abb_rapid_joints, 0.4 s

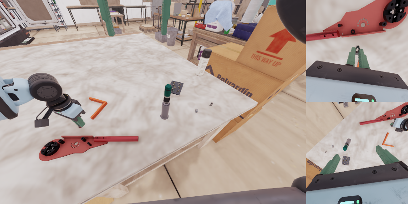R joints 154 1 -81 56 -66 115 -117, 498 7 433, 0 0 -100, 0 100 0, 110. L joints 137 57 -115 109 94 -76 25, 494 307 81, 0 0 -100, 41 91 0, 11. Torso joints 345. Base. Head -4 46. Camera 215 -6 486, 69 -5 -72, -8 -100 0
T_ROB_R: MoveAbsJ [154.5,0.6,-81.2,55.9,-65.6,114.7,-116.6], vmax, fine, tool0;
T_ROB_R: g_MoveTo 110.0;
T_ROB_L: MoveAbsJ [136.8,56.8,-114.7,108.5,94.4,-76.0,25.1], vmax, fine, tool0;
T_ROB_L: g_MoveTo 11.3;
Set_torso [344.9];
Set_base [0.0,0.0,0.0];
Set_head [-4.5,46.3];

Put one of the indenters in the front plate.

T_ROB_L: MoveAbsJ [138.1,72.3,-114.8,113.0,91.1,-79.9,29.0], vmax, fine, tool0;
T_ROB_L: g_MoveTo 8.9;
Set_base [0.0,0.1,0.0];
